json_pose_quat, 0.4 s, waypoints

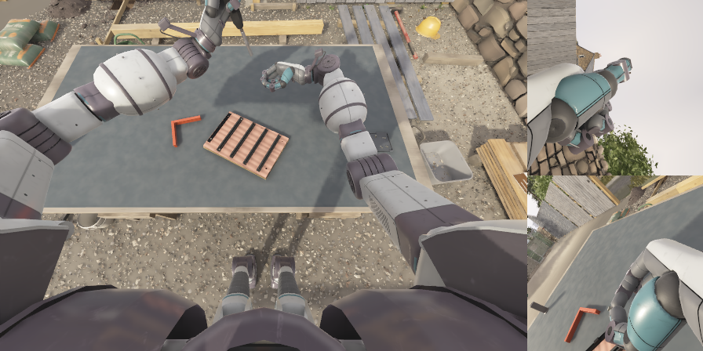R 747 0 158, -54 81 -25, 84 51 -16, 0, tips 25 50 133, 28 66 135, 9 55 82. L 712 38 494, -31 -76 57, -95 25 -18, 0, tips 85 -117 98, 31 -47 84, 7 -42 72. Base. Head 0 68. Camera 129 0 726, 38 0 -93, 0 -100 0
{"right": {"position": [0.747, 0.000, 0.158], "rotation": [0.564, -0.429, -0.662, -0.243], "gripper": 0.000, "thumb": [0.025, 0.050, 0.133], "index": [0.028, 0.066, 0.135], "middle": [0.009, 0.055, 0.082]}, "left": {"position": [0.712, 0.038, 0.494], "rotation": [0.675, 0.214, -0.412, 0.574], "gripper": 0.000, "thumb": [0.085, -0.117, 0.098], "index": [0.031, -0.047, 0.084], "middle": [0.007, -0.042, 0.072]}, "base": [0.000, 0.000, 0.000], "head": [0.002, 1.185]}

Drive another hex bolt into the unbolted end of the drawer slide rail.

{"right": {"thumb": [0.024, 0.052, 0.132], "index": [0.029, 0.063, 0.133], "middle": [0.009, 0.054, 0.083]}, "left": {"position": [0.703, 0.051, 0.454], "rotation": [0.692, 0.148, -0.415, 0.572], "thumb": [0.083, -0.118, 0.098], "index": [0.032, -0.047, 0.080], "middle": [0.007, -0.046, 0.070]}}
